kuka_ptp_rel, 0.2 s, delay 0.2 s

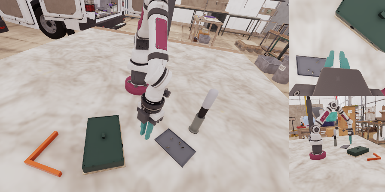R joints -19 37 101 -16 49 41, 399 130 845, 2 -3 -100, -54 -84 1, 14. Camera 697 155 1258, -78 -12 -62, -23 97 10

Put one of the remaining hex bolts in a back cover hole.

PTP_REL {A1 -4.21, A2 2.50, A3 -2.28, A4 -1.51, A5 0.49, A6 16.53}
